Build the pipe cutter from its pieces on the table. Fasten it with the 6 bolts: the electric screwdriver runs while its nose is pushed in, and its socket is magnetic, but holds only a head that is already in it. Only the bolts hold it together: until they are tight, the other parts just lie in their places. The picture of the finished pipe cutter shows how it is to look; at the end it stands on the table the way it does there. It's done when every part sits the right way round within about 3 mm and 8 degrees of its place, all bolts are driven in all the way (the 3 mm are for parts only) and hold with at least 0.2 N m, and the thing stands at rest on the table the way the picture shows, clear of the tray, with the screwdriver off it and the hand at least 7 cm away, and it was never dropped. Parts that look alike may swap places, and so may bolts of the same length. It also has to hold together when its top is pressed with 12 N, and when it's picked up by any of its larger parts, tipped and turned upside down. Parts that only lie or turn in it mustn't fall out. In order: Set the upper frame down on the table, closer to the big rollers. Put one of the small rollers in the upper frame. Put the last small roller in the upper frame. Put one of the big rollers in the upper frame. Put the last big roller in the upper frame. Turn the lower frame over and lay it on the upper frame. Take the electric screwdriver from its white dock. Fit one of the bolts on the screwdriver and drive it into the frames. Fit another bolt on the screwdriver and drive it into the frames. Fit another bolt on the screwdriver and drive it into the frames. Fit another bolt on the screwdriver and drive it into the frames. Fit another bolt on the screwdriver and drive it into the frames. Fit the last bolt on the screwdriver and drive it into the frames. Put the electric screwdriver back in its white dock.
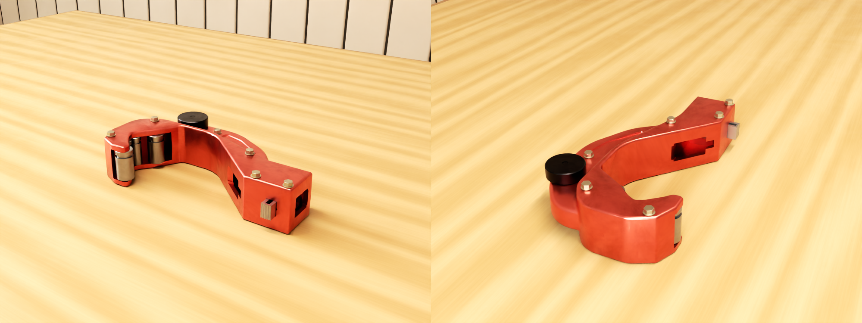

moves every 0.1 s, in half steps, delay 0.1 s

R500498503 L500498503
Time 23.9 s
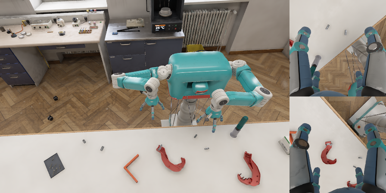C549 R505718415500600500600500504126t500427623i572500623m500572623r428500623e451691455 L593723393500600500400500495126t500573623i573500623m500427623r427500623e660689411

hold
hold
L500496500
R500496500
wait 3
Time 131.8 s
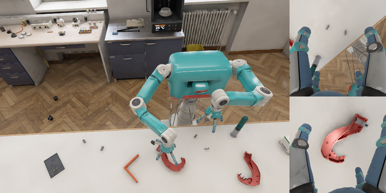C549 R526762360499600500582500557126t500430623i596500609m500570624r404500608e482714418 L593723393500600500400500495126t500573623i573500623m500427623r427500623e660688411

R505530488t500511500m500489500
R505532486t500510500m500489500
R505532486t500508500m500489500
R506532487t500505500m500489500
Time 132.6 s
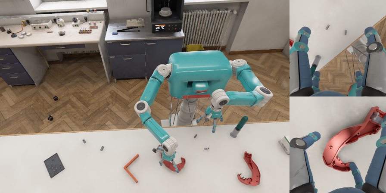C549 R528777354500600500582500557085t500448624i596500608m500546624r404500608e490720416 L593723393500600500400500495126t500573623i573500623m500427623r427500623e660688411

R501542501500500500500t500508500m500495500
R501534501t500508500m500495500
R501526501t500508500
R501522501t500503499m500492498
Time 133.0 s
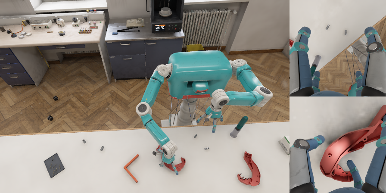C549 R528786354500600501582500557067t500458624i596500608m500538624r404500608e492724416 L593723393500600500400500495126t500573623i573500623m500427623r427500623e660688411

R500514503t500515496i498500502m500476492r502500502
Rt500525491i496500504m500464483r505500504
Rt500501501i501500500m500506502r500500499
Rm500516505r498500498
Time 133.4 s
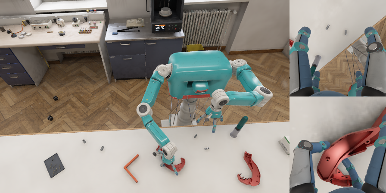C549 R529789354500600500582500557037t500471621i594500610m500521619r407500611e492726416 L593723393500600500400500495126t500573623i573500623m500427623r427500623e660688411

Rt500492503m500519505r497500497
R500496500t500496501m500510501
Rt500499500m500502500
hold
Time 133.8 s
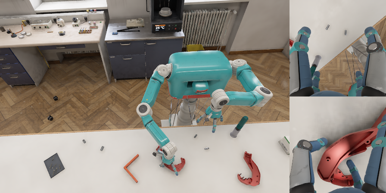C549 R529789354500600500582500557061t500463624i595500610m500538624r404500609e492726416 L593723393500600500400500495126t500573623i573500623m500427623r427500623e660688411

Rt500501500m500498500
Rt500506500m500495500
R500496503m500494500
Rt500506500m500494500
Rt500506500m500494500
R499496501t500506500m500494500
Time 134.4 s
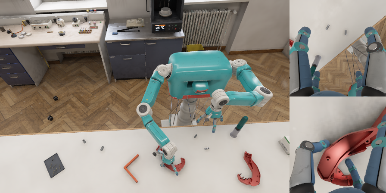C549 R529789354500600500582500557049t500469623i595500610m500532623r404500608e492726416 L593723393500600500400500495126t500573623i573500623m500427623r427500623e660688411

Rt500501500m500494500
Rt500499499m500494499
Rt500499499m500494500
Rm500494500
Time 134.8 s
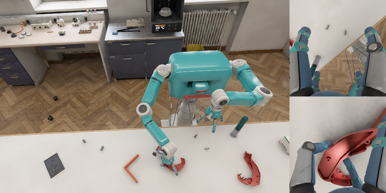C549 R528789354500600500582500557041t500470624i595500610m500525623r404500608e492726416 L593723393500600500400500495126t500573623i573500623m500427623r427500623e660688411

Rt500502499m500499499
Rt500513496i499500500m500485493r501500501
Rt500522491i497500502m500473484r503500503
Rt500527487i495500504m500466478r505500504
Ri495500504r505500504
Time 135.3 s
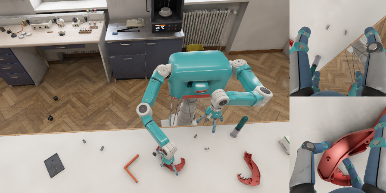C549 R528789354500600500582500557036t500473623i591500613m500522622r405500610e492726416 L593723393500600500400500495126t500573623i573500623m500427623r427500623e660688411

Ri497500503r505500504
Ri498500502r505500504
Ri498500501r506500504
Ri498500501r506500504
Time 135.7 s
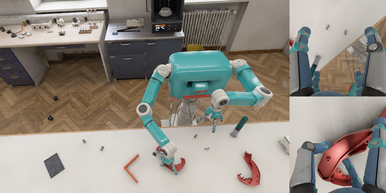C549 R528789354500600500582500557036t500473623i587500616m500522622r411500614e492726416 L593723393500600500400500495126t500573623i573500623m500427623r427500623e660688411

Rr506500504
Rr506500503
Rr506500503
R500492503r506500503
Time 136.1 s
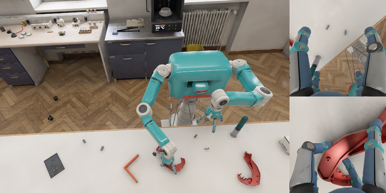C549 R528789354500600501582500557036t500473623i582500619m500522622r419500619e492726416 L593723393500600500400500495126t500573623i573500623m500427623r427500623e660688411

R500484503r505500502
R500474503r504500502
R499466501m500466478
R499454501
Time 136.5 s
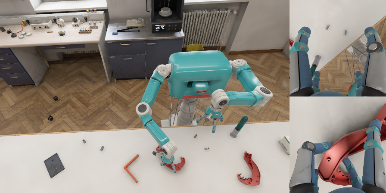C549 R528786354500600500582500557035t500474622i581500620m500523623r423500621e491725416 L593723393500600500400500495126t500573623i573500623m500427623r427500623e660688411

R497444503
R486448512500494500500m500465477
R470460524501488499500
R452474538501478499500
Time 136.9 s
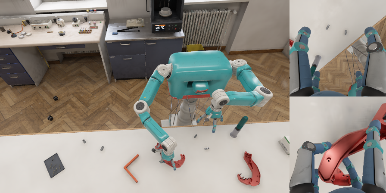C549 R526776356500600500581500559035t500474622i581500620m500523623r424500621e488720417 L593723393500600500400500495126t500573623i573500623m500427623r427500623e660688411

R437484548500468500500
R430492556500464500500
R425496559500464500500
R424496560501464499500
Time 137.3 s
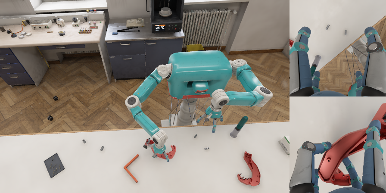C549 R513774366500600500565500576035t500474622i581500620m500523623r424500621e474718425 L593723393500600500400500495126t500573623i573500623m500427623r427500623e660688411

R422496559501464499500
R433502550500466500500
R447510541500468500500
R464520527501480501500
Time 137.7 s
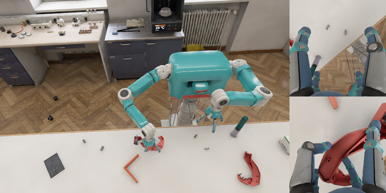C549 R497775378500600499542501591035t500474622i581500620m500523623r424500621e461714439 L593723393500600500400500495126t500573623i573500623m500427623r427500623e660688411

R477526517503492500500
R488532510t500523488
R495534506
R499532504
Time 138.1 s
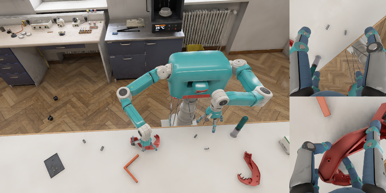C549 R493783381500600501536499593035t500474622i581500620m500523623r424500621e458715443 L593723393500600500400500495126t500573623i573500623m500427623r427500623e661688411

R500524503
R500514503
hold
hold
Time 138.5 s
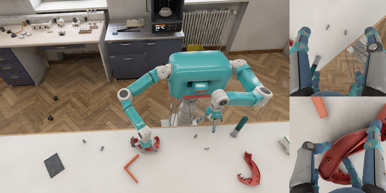C549 R493788381500600501536499593035t500474622i582500620m500523623r424500621e459718443 L593723393500600500400500495126t500573623i573500623m500427623r427500623e661688411

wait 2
Rm500465476
hold
R501498501
R500500503t500523489
R500502503
R500502503m500466477
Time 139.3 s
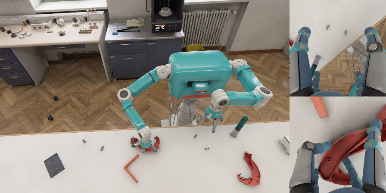C549 R493788381500600501536499593035t500474622i582500619m500522622r424500621e459718443 L593723393500600500400500495126t500573623i573500623m500427623r427500623e661688411

R501504501
R501504501t500524488
R500494503
hold
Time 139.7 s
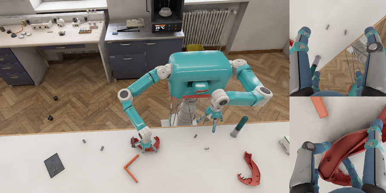C549 R493789381500600501536499593035t500473622i583500619m500522622r424500621e459719442 L593723393500600500400500495126t500573623i573500623m500427623r427500623e661688411

hold
L500496503
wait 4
R501498501t500515494i499500500m500478489
R501498501497502500500t500503499i501500500m500496499r501500500
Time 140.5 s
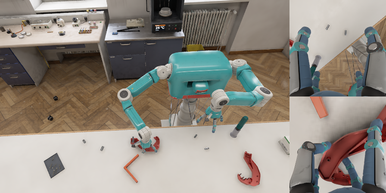C549 R493789381500600501536499593035t500473622i582500619m500522622r424500621e459718443 L593723393500600500400500495126t500573623i573500623m500427623r427500623e660688411

Rt500499500m500501500r499500500
Rt500497500m500502500r499500500
Rt500497500i499500501m500503500r500500501
Rr501500500
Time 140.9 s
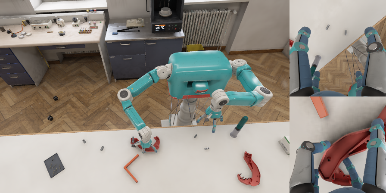C549 R493789381500600500536500593041t500471623i584500618m500525623r423500621e459718443 L593723393500600500400500495126t500573623i573500623m500427623r427500623e660688411

Ri499500501m500503500r499500499
Rt500501500i501500499
R500496503t500497500i503500498m500507500r493500496
R500494503i508500494r489500494
Rt500496500i512500491m500506500r489500493
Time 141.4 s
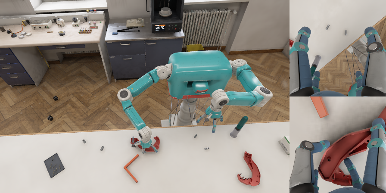C549 R493789381500600500536500593048t500468623i585500617m500530623r420500619e459718443 L593723393500600500400500495126t500573623i573500623m500427623r427500623e660688411

R499492501i511500491r490500493
Ri507500494r491500494
Ri502500498r492500494
Rr495500497
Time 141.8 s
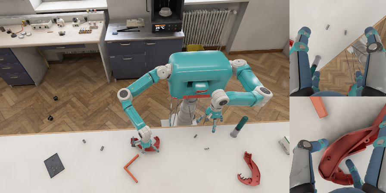C549 R493788381500600500537500593056t500466623i596500609m500534623r407500611e459718443 L593723393500600500400500495126t500573623i573500623m500427623r427500623e660688411

Rr498500498
Ri501500499
Rr499500499
Rr498500498
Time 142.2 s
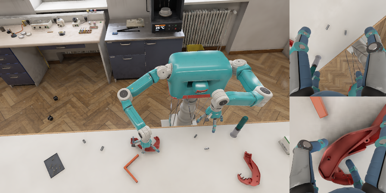C549 R493788381500600500537500593056t500466623i596500608m500535623r407500611e459718443 L593723393500600500400500495126t500573623i573500623m500427623r427500623e660688411

Rr498500498
Rr497500497
Rr498500498
hold
hold
Rr498500498
hold
hold
Rr498500498
hold
Rr498500498
Rr498500498
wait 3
Rr496500497
hold
hold
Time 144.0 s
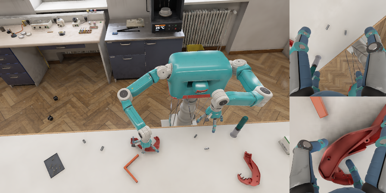C549 R493788381500600500537500593056t500466623i596500608m500535623r409500613e459718443 L593723393500600500400500495126t500573623i573500623m500427623r427500623e660688411

Rr497500497
Rr497500497
Rr497500497
hold
Rr497500497
Rr497500497
hold
hold
hold
Rr495500495
hold
hold
Rr497500497
Rr497500497
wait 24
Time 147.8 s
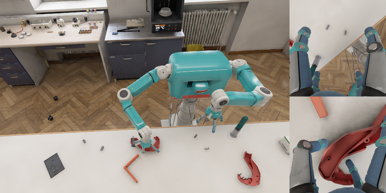C549 R493788381500600500537500593056t500466623i596500608m500535623r407500612e459718443 L593723393500600500400500495126t500573623i573500623m500427623r427500623e660688411

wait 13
R501492501 L503496503
R500482500 L516496503e517486502
R500470500 L531496504e537474504
R500456503 L548494506e553468507
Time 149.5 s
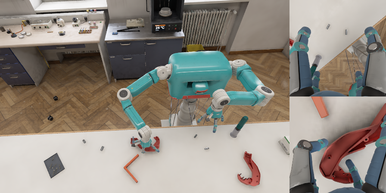C549 R493787381500600500537500593056t500466623i596500608m500535623r407500612e458718443 L595723393500600500400500495126t500573623i573500623m500427623r427500623e662687411

R500448503 L563494508
R502458504 L578500506
R499464499 L587496503
R500480500 L591498504
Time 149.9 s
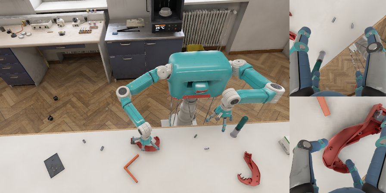C549 R493777381500600500537500593056t500465623i596500608m500535623r407500612e457713444 L610723394499600499400499495126t500573623i573500623m500427623r427500623e676684413

L587498506e581484530
L578496503e572474533
R499496501 L567492501
L550496502
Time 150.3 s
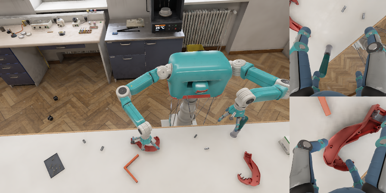C549 R493776381500600500537500593056t500465623i596500608m500535623r407500612e457712443 L628723395499600499400499495126t500573623i573500623m500427623r427500623e693681419

L530498503
L511496502
hold
L501496501
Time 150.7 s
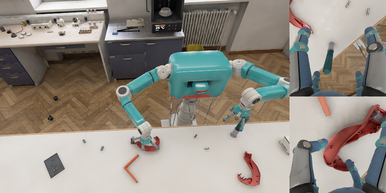C549 R493776381500600500537500593056t500465623i596500608m500535623r407500612e457712444 L633723395499600500400499495126t500573623i573500623m500427623r427500623e699682422

hold
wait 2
B500500501
R503496500500498500500 L503496503 B499500506
R512496492500496500500 L509496505500498500500 B497500514
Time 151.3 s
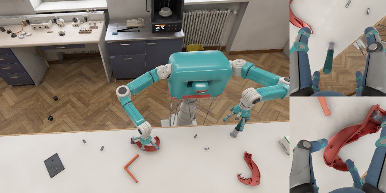C549 R493776381500600500537500593056t500465623i596500608m500535623r407500612e457712444 L634723395500600500400500495126t500573623i573500623m500427623r427500623e700682422

R523496483500494500500 L519496512500494500500 B495500525
R534496477500492500500 L528496517500492500500 B493501535
R541498475500492500500 L533498517500492500500 B491502544
R543498477500492500500 L533498517500492500500 B489503553
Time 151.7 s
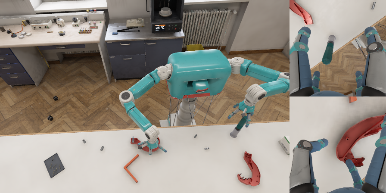C549 R507776372500600500525500597056t500465623i596500608m500535623r407500612e463714433 L645722403500600500401500483126t500573623i573500623m500427623r427500623e706681433

R543496480500492500500 L534498520500492500500 B487504562
R546496482499492501500 L532498521500490500500 B486506571
R549496485499492501500 L532496524500490500500 B485507581
R550498486500492500500 L532496524500492500500 B485509590
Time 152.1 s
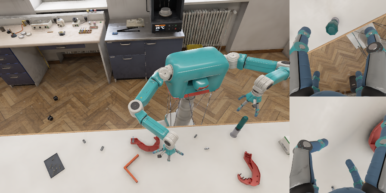C549 R535776363499600500504500600056t500465623i596500608m500535623r407500612e479716414 L663723422500600499407500462126t500573623i573500623m500427623r427500623e718682461

R549496491499490499500 L530496527500492500500 B484511597
R542496495499492499500 L525498526500492500500 B484513601
R537496501500494500500 L521496524 B485515606
R531498504500496500500 L518498522500496500500 B486517607
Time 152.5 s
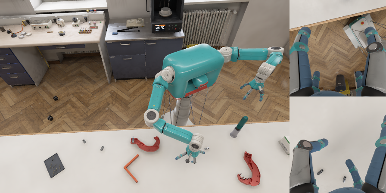C549 R571776360500600500477500597056t500465623i596500608m500535623r407500612e504718396 L679723451500600499421499439126t500573623i573500623m500427623r427500623e723681502

R524498506 L512498516 B486519607
R512496505 L508496510 B487521604
R500496506 L503496503e499492504 B489524599
R492498503500502500500 L503498494500502500500 B489526595
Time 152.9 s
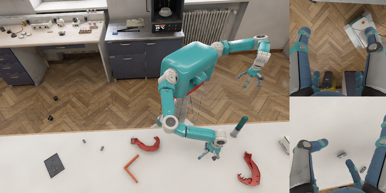C549 R604776366500600500454500589056t500465623i596500608m500535623r407500612e531719385 L686723481500600499438499422126t500573623i573500623m500427623r427500623e716681543

R486498504500504500500 L502498491500504500500 B490528588
R476498503500506500500 L498496490501506499500 B491530580
R472498499500506500500 L501496482500506500500 B493532569
R461498492500508500500 L499498472500508500500 B494534558
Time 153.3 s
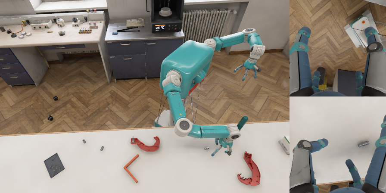C549 R623776374500600500441500581056t500465623i596500608m500535623r407500612e549718379 L687723500500600499450500413126t500573623i573500623m500427623r427500623e704680568

R457496491500510500500 L499498469500510500500 B496535542
R444498484500512500500 L495498461500512500500 B497537528
R441498484500512500500 L495496458500512500500
R441496484500512500500 L495496458500512500500 B493539504
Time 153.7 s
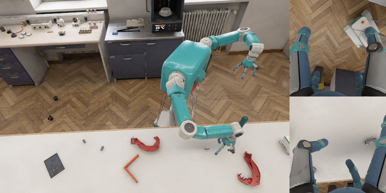C549 R626776376500600499439501579056t500465623i596500608m500535623r407500612e554717374 L687723504500600499452499412126t500573623i573500623m500427623r427500623e697681575

R448496488500510500500 L495496463499512499500 B483540497
R464496497501506499500 B471537515
R505492507501498499500 L495494514499498499500 B461535523
R526494507500494500500 L501498523500494500500 B453534523
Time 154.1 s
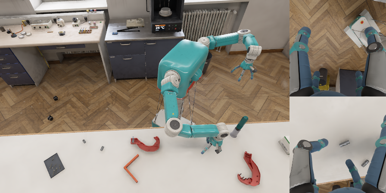C549 R605776378500600500447500585056t500465623i596500608m500535623r407500612e534715378 L679723499500600499444500417126t500573623i573500623m500427623r427500623e694682568

R519498503 L499498513500496500500 B445533523
L495496506 B438532523
R497494500 L493494505 B434531524
L496496502 B433530524
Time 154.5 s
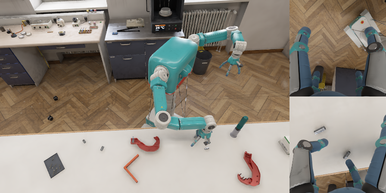C549 R589776392500600500445500584056t500465623i596500608m500535623r407500612e519716392 L659723515500600499446500416126t500573623i573500623m500427623r427500623e676682583

R500498497 L498498496 B432528524
R498498496 L497498494 B434527524
R493496496 L494496497 B438526524
R496496496 L496496496 B444525523
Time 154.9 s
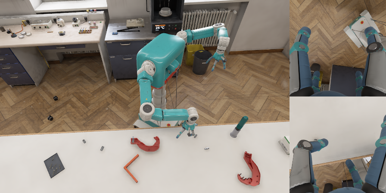C549 R566776408500600500445500584056t500465623i596500608m500535623r407500612e496716408 L636723530500600499446499416126t500573623i573500623m500427623r427500623e653682598

R498498496 L497498494 B452525523
R500498494 L500498494 B462524523
R498498496 L500498494 B472524523
R498498496 L500498494 B483524524
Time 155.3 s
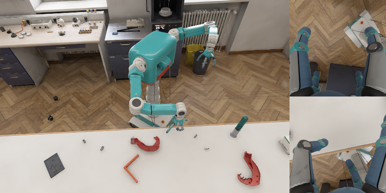C549 R551776417500600500445500584056t500465623i596500608m500535623r407500612e480715419 L621723540500600499446499416126t500573623i573500623m500427623r427500623e637682609

R498498496 L498498496 B492524521
R493498496 L500498492 B497524511
R470498492500506500500 L496498478500506500500 B498525493
R440496486500512500500 L488494460500512500500 B498525474
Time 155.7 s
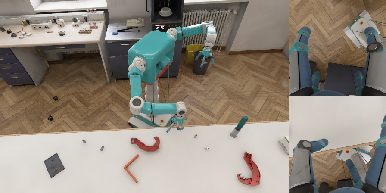C549 R551776418500600500444500583056t500465623i596500608m500535623r407500612e479715420 L620723542500600499448499415126t500573623i573500623m500427623r427500623e633682613

R423496484500514500500 L479494449500514500500 B498524462
R431498486500512500500 L482498451500512500500 B498523454
R446500488500510500500 L487500458500510500500 B498522446
R453498492500508500500 L486496465499508499500 B498520439
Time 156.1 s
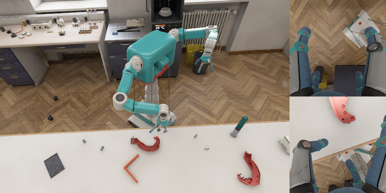C549 R519776414500600500463500593056t500465623i596500608m500535623r407500612e453711426 L612723520499600500430499428126t500573623i573500623m500427623r427500623e636682591

R457496496500506500500 L482496473499508499500 B499518435
R464496497500506500500 L482498478500506500500 B499515431
R467498497501506501500 L483498477500504500500 B499514423
R463498499500506500500 L479496478500504500500 B500511421
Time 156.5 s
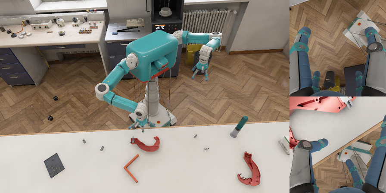C549 R481776417500600500487500599056t500465623i596500608m500535623r407500612e421707445 L598723497500600500415499448126t500573623i573500623m500427623r427500623e636682561

R470496500 L480496487 B501508423
R483496498 L487498491500502500500 B501506421
R484496497 L487498491 B502504418
R486496498 L486496495 B503501423
